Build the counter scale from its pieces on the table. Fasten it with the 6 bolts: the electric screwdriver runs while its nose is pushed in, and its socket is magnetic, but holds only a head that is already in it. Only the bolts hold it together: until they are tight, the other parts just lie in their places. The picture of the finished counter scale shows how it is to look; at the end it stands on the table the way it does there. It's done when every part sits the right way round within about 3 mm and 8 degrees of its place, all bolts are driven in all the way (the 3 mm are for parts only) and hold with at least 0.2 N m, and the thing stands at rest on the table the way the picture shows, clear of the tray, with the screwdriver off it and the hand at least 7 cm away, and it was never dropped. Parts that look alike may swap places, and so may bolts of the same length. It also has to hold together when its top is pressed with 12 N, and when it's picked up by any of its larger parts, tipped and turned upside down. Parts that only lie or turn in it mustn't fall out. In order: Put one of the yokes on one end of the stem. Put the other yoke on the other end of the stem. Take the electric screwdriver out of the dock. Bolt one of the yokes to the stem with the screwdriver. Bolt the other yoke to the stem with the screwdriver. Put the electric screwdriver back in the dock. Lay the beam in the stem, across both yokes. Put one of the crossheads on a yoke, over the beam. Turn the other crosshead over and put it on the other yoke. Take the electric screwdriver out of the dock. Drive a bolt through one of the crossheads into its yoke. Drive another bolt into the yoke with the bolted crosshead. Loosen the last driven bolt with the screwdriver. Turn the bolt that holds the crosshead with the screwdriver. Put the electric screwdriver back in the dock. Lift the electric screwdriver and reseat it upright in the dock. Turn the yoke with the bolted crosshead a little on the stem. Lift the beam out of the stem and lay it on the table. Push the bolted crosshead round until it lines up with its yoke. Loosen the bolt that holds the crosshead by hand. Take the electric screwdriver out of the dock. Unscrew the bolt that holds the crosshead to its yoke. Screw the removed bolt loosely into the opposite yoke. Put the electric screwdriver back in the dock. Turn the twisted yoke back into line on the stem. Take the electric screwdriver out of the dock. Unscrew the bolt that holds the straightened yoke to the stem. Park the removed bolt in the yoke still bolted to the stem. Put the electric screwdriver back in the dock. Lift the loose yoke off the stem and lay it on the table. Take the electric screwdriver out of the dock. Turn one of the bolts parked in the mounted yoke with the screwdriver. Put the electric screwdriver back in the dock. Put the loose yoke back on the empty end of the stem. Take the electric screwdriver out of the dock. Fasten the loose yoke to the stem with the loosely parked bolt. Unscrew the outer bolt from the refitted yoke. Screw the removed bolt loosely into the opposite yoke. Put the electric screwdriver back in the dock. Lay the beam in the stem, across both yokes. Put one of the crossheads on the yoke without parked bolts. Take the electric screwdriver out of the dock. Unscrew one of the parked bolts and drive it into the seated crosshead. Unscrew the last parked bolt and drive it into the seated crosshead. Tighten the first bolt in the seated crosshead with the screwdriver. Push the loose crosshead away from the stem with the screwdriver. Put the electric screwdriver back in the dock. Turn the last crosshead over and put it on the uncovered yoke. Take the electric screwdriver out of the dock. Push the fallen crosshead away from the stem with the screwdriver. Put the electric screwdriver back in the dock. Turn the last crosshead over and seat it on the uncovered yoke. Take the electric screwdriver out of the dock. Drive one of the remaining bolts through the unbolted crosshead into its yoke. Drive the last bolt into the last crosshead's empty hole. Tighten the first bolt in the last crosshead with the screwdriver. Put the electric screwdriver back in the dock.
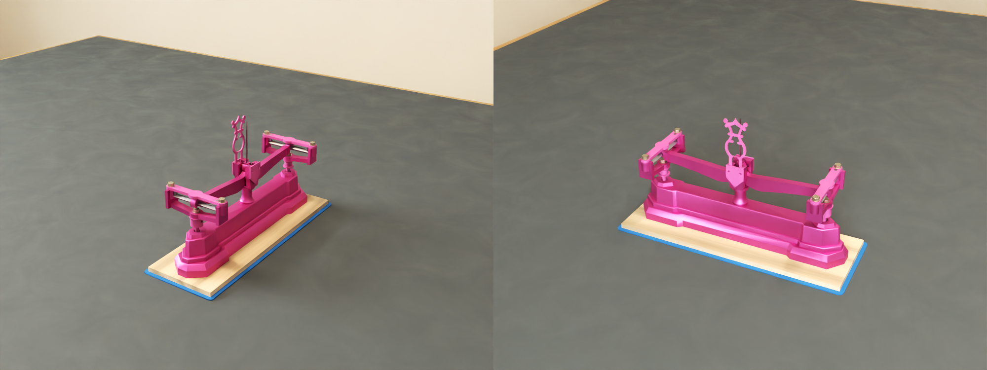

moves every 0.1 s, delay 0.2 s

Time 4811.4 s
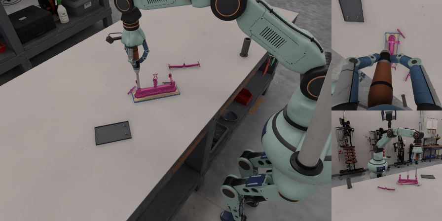C546 R466657466503600500503500600022t500475645i515507644m486507644e546582437

R498500500500455500500t499530483
R499500499500455500500t499530483
R499500499500454500500t499530483
R499500499500454500500t499530483i482484486
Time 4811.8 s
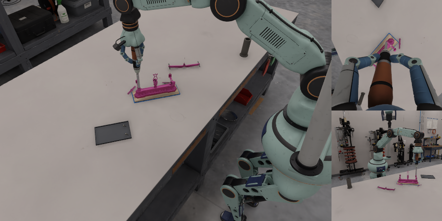C546 R466657466502600501440500580022t500475645i515507644m486507644e546581436

R499499498500455500500t499530483
R499499498500455500500t499530483
R500499498500455500500t499530483
R500499498500455500500t499530483
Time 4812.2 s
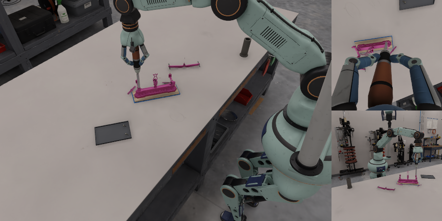C546 R465657465501600502405500530022t500475645i515507644m486507644e546581436

R500499498500455500500t499530483
R501499498500455500500t499530483
R502499499500455500500t499530483
R502499499500454500500t499530483
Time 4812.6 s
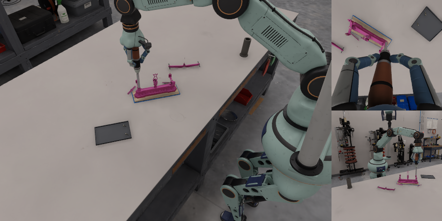C546 R465657464499600502411500455022t500475645i515507644m486507644e547579435

R501499499500455500500t499530483
R501499499500455500500t499530483
R502499500500455500500t499530483
R502499500500455500500t499530483
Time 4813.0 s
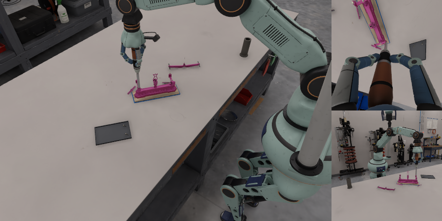C546 R466657464498600501452500412022t500475645i515507644m486507644e548578435

R502499500500455500500t499530483
R502499500500461500500t499530483
R501499500500472500500t499530483
R500499500500483500500t499530483
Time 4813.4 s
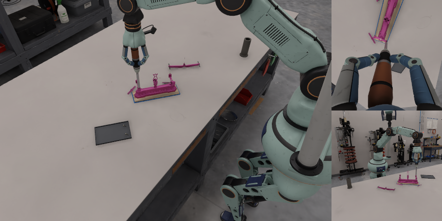C546 R467657464498600499527500404022t500475645i515507644m486507644e549577436

Rt499530483
Rt499530483
Rt499530483
Rt499530483
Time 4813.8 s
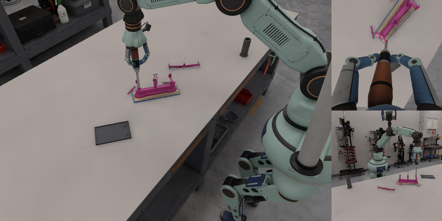C546 R467657464498600499546500411022t500475645i515507644m486507644e549577436

Rt499530483
Rt499530483
Rt499530483
Rt499530483
Rt499530483
Rt499530483
Rt499530483
Rt499530483
Rt499530483
Rt499530483
Rt499530483
Rt499530483
Rt499530483
Rt499530483
Rt499530483
Rt499530483
Rt499530483
Rt499530483
Rt499530483
Rt499530483
Rt499530483m523476478
Rt499530483
Rt499530483
Rt499530483
Rt499530483
Rt499530483
Rt499530483
Rt499530483
Rt499530483i481484486
Rt499530483
Rt499530483
Rt499530483
Rt499530483
Rt499530483
Rt499530483
Rt499530483
Rt499530483
Rt499530483
Rt499530483
Rt499530483
Rt499530483
Rt499530483
Rt499530483
Rt499530483
Rt499530483
Rt499530483
Rt499530483
Rt499530483
Rt499530483
R501498500t499530483
R501497500t499530483
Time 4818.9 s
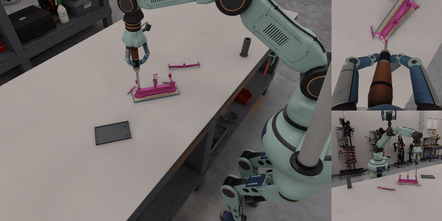C546 R467657464498600499546500411022t500475645i515507644m486507644e548577436

R500495500500505500500t499530483
R500494500500512500500t499530483
R499495499500526500500t499530483
R499498499500540500500t499530483
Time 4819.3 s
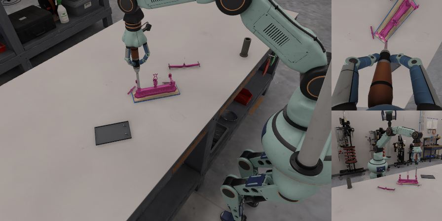C546 R467656464498600499541500409022t500475645i515507644m486507644e549577436

R498499500500547500500t499530483
R498499501500549500500t499530483
R499499501500550500500t499530483
R499499501500549500500t499530483
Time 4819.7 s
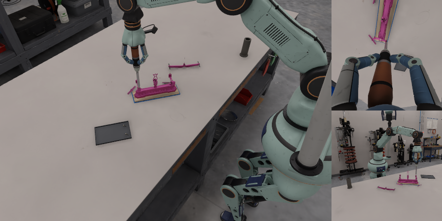C546 R466655464498600500491500400022t500475645i515507644m486507644e549577435

R499499501500550500500t499530483
R499500502500550500500t499530483
R499500502500549500500t499530483
R500499502500550500500t499530483
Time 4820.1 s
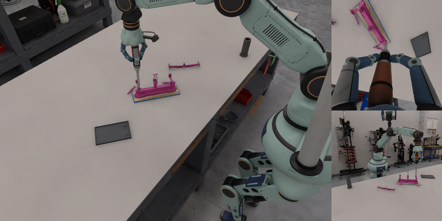C546 R466655464499600502424500435022t500475645i515507644m486507644e548578435

R500499502500550500500t499530483
R500499502500550500500t499530483
R501499502500549500500t499530483
R501499502500549501500t499530483
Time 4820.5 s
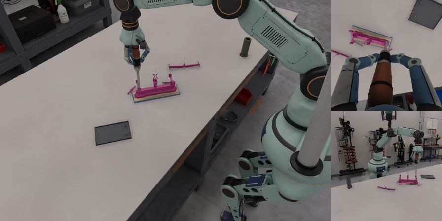C546 R465655465501600502401501514022t500475645i515507644m486507644e546580435

R501499501500550501500t499530483i481484485
R501499501499550500500t499530483
R501499501499550500500t499530483
R502500500500550500500t499530483
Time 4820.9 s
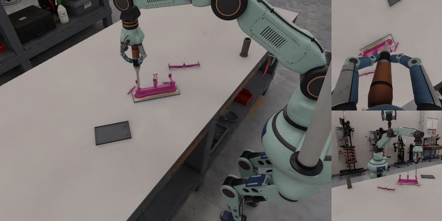C546 R466655466502600502431500572022t500475645i515507644m486507644e546581436

R503499500500549500500t499530483
R503499500500550500500t499530483
R502499499500550500500t499530483
R502499499500550500500t499530483
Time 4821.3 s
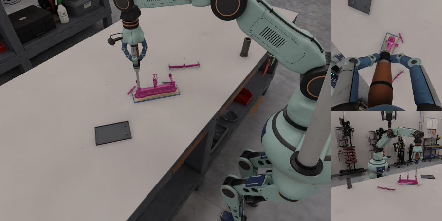C546 R467655466502600499509501600022t500475645i515507644m486507644e546581437

R502499499500549500500t499530483
R502499498500549500500t499530483
R501499498500550500500t499530483
R501499498500549501500t499530483
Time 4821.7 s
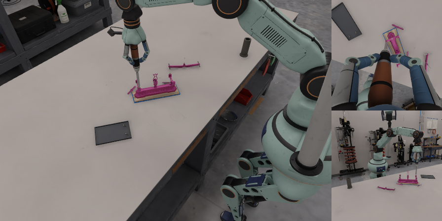C546 R467655466502600498569500573022t500475645i515507644m486506644e547580437

R501499498500541501500t499530483
R501498499500529500500t499530483
R500499500500516500500t499530483
R500499500t499530483
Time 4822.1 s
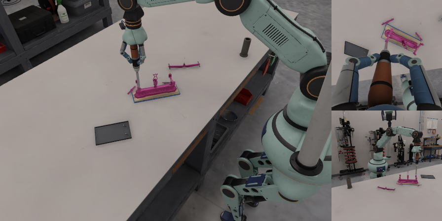C546 R468655465500600498600501505022t500475645i515507644m486506644e549577436

Rt499530483
Rt499530483
Rt499530483
Rt499530483
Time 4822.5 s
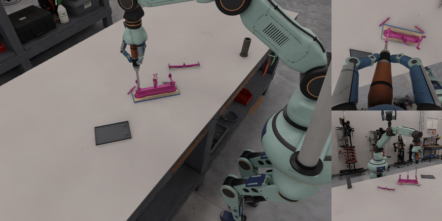C546 R468655465499600498600501496022t500475645i515507644m486506644e549577436

Rt499530483
Rt499530483
Rt499530483
Rt499530483
Rt499530483
Rt499530483
Rt499530483
Rt499530483
Rt499530483
Rt499530483
Rt499530483
Rt499530483
Rt499530483
Rt499530483
Rt499530483
Rt499530483
Rt499530483
Rt499530483
R500500500t499530483
R500501499t499530483
R500502499t499530483
R500502499t499530483
R500503500500497500500t499530483
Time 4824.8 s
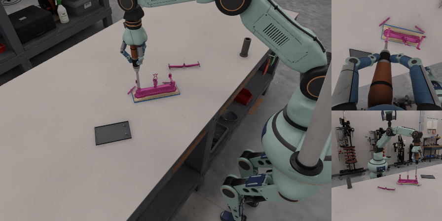C546 R468656465499600498600501496022t500475645i515507644m486506644e549577436

R500502500500493500500t499530483
R500501500500482500500t499530483
R500501501500468500500t499530483
R499500502500460500500t499530483
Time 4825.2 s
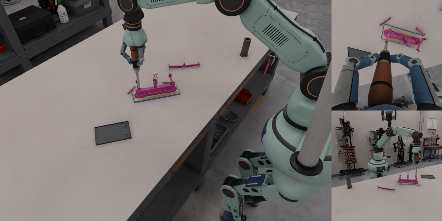C546 R468657465500600498599501511022t500475645i515507644m486506644e548578436

R499500502500458499500t499530483
R499500501500456500500t499530483
R499500501500456500500t499530483
R499500501500457500500t499530483
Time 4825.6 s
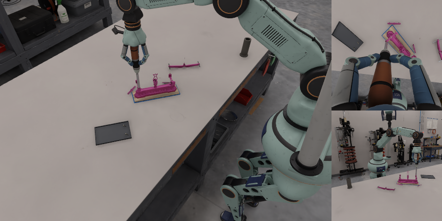C546 R467657465501600498574500568022t500475645i515507644m486506644e547580437

R499500501500457500500t499530483
R499500500500456500500t499530483
R499500500500456500500t499530483
R499500500500456500500t499530483
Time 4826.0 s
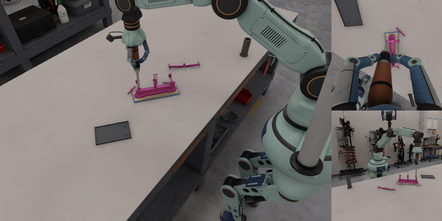C546 R467657466502600499524500597022t500475645i515507644m486506644e547580437

R499500499500457500500t499530483
R499500499500457499500t499530483
R499500499500456499500t499530483m524477478
R499500498500456500500t499530483
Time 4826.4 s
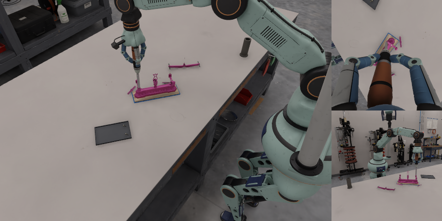C546 R466657466502600501452500587022t500475645i515507644m486506644e546581436

R499500498500457500500t499530483
R499500498500456500500t499530483i481483485
R499500499500457500500t499530483
R499500499500457499500t499530483
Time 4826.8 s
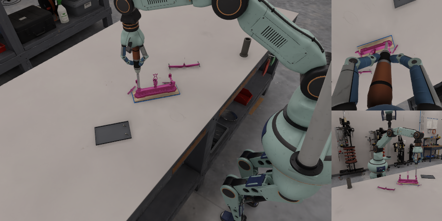C546 R466657465501600502408500538022t500475645i515507644m486506644e546580435

R500500498500456499500t499530483
R500500498500456500500t499530483
R501500499500457500500t499530483
R501500499500457500500t499530483
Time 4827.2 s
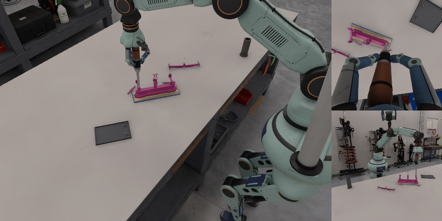C546 R465657464500600503402501481022t500475645i515507644m486506644e547579435

R501500499500457500500t499530483
R501500498500456499500t499530483
R501500499500456499500t499530483
R501500499500456500500t499530483
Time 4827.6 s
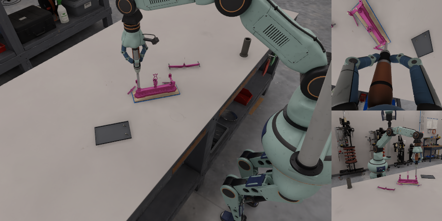C546 R466657464498600502441501419022t500475645i515507644m486506644e548577435

R502500499499456500500t499530483
R502500500500457500500t499530483
R501500500500457500500t499530483
R501500500500463499500t499530483
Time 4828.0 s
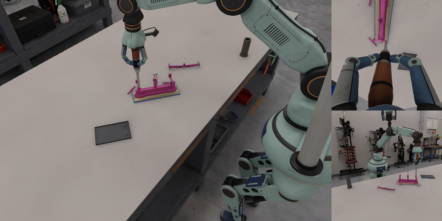C546 R466657464497600501504501400022t500475645i515507644m486506644e549576435

R501500500500472500500t499530483
R501500500500484500500t499530483
R501500500500494500500t499530483
Rt499530483
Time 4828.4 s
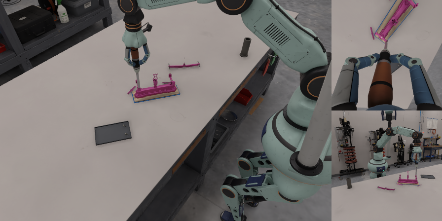C546 R467657464498600500546501411022t500475645i515507644m486506644e549576435

Rt499530483
Rt499530483
Rt499530483
Rt499530483
Rt499530483
Rt499530483
Rt499530483
Rt499530483
Rt499530483
Rt499530483
Rt499530483
Rt499530483
Rt499530483
Rt499530483
Rt499530483
Rt499530483
Rt499530483
Rt499530483
Rt499530483
Rt499530483
Rt499530483
Rt499530483m523477479
R500498499t499530483
R500497499499503500500t499530483
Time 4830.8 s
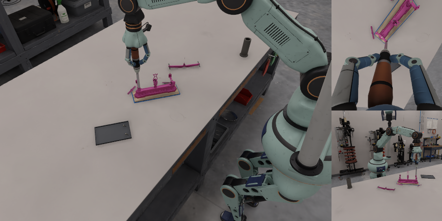C546 R467657464497600500546501411022t500475645i515507644m486506644e549576435

R499495500499509500500t499530483
R499494501500520500500t499530483
R499496500500535500500t499530483
R499499499500545500500t499530483
